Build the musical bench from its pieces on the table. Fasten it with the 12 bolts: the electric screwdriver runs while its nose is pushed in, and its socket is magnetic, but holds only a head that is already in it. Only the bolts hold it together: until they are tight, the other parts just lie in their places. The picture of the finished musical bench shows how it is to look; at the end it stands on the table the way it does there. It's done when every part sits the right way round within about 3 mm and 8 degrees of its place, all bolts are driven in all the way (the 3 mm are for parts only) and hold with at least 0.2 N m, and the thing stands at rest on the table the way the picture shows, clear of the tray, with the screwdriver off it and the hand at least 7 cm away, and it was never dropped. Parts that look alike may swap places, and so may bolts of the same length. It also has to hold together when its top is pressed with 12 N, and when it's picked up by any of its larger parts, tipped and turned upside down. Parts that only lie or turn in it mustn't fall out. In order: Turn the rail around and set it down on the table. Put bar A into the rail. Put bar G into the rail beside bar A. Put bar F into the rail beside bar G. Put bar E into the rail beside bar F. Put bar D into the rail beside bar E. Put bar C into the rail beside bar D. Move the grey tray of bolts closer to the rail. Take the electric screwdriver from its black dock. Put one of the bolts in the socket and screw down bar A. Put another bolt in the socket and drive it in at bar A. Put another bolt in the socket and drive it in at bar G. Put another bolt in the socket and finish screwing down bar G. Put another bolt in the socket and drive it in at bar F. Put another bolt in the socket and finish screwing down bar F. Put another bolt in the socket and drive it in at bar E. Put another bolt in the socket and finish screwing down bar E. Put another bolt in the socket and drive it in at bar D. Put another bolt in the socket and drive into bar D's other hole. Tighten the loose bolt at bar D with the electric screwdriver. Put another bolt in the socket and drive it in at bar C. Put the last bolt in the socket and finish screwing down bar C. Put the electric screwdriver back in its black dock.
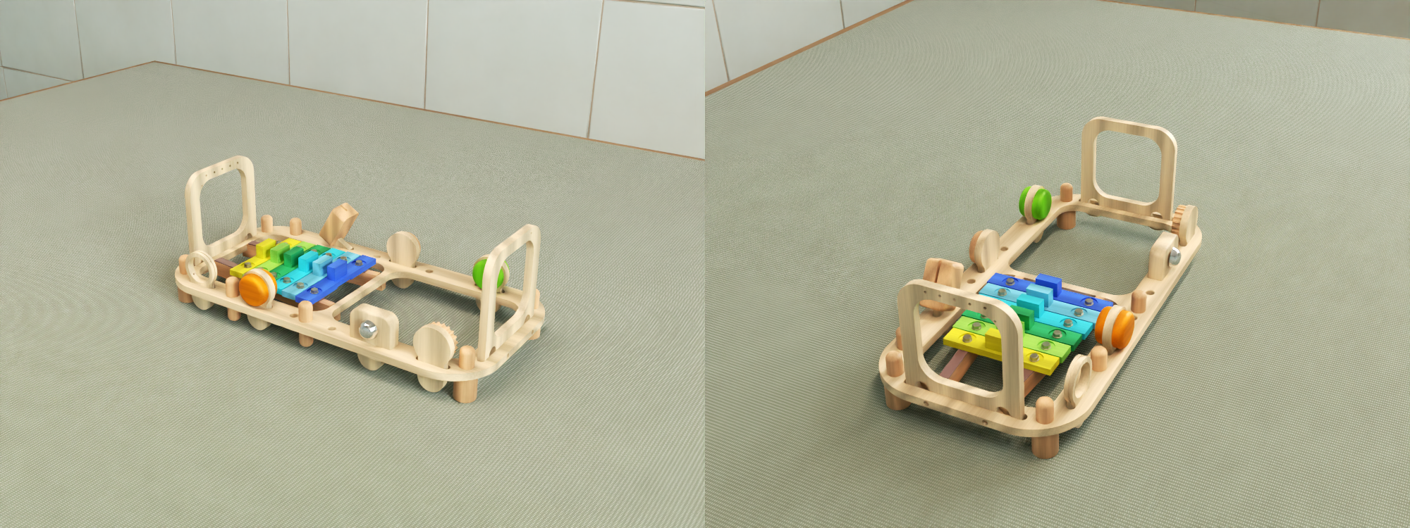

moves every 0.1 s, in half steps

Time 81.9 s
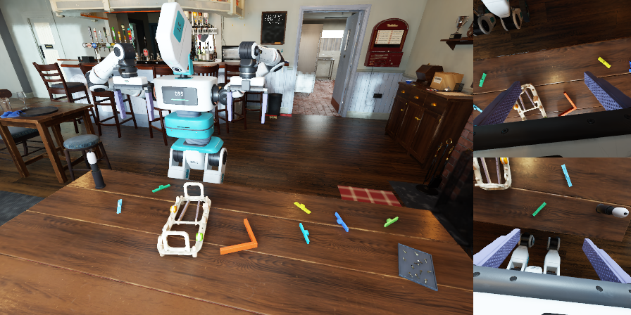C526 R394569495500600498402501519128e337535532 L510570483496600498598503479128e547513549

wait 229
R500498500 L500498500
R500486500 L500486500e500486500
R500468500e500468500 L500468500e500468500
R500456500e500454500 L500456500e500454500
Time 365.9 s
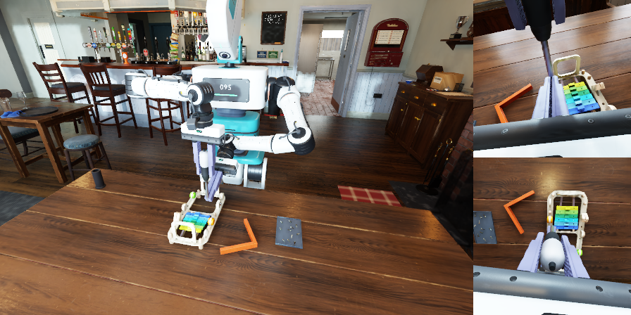C526 R477594418501600499404501529034e415529462 L479624418476553418404502529002e560572441

R500500500500478500500
R500500500500486500500
hold
hold
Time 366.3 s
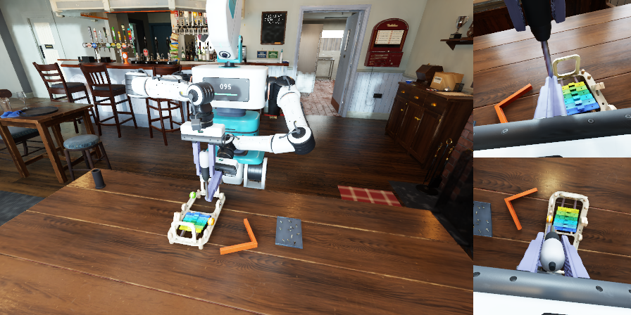C526 R477594418500600499402501519034e415528462 L479624418476553419404502529000e560572441

hold
hold
hold
hold
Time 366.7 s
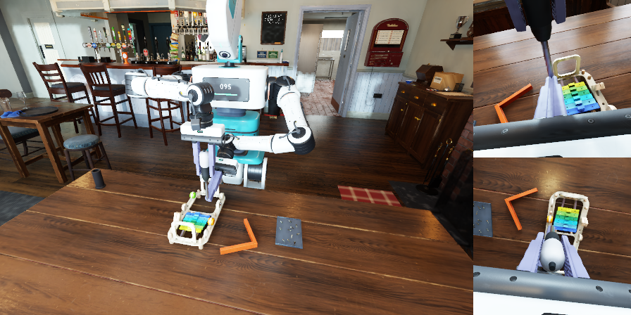C526 R477594418501600499402501519034e415528462 L479624418476553418404501529000e560572441

hold
hold
hold
R500498500 L500502500500500500525
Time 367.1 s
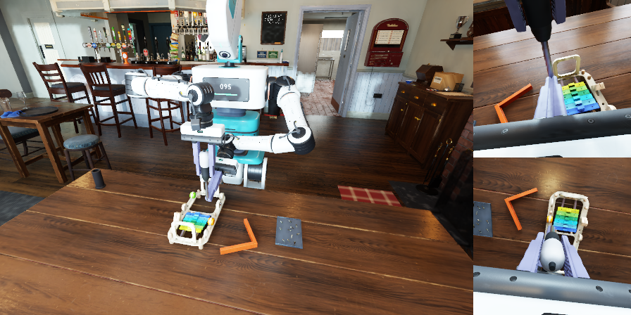C526 R477594418501600499402501519034e415528462 L479624418476553418404501529000e560571441

R500496500
R502494500
hold
hold
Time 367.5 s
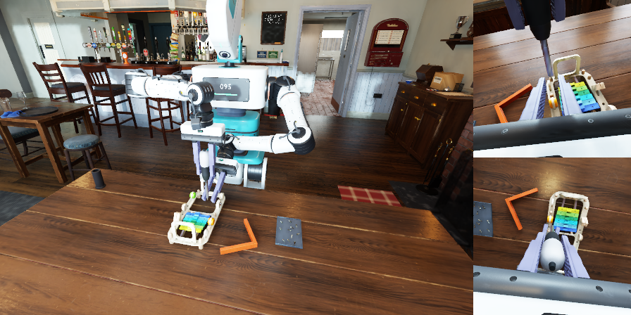C526 R477594418501600499402501519034e415528462 L479625418476553419404502529025e560572441

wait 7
R498498500 L501498504
R493494493 L503490519502500498500
R482496487 L500488536509498497500
R458510483 L472514542523490494500
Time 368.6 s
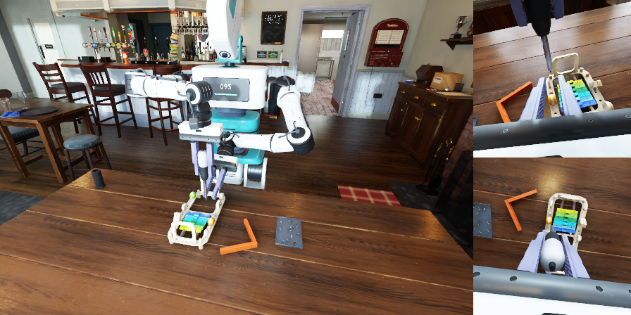C526 R475593417501600499402501519034e414528462 L479623422477555420404501529025e559572441

R434530482 L448546542539484488500
R420542480 L444558539541486489500
R421548478e455522516 L458560533534490492500
R442552482500500500500 L478562521519494497500
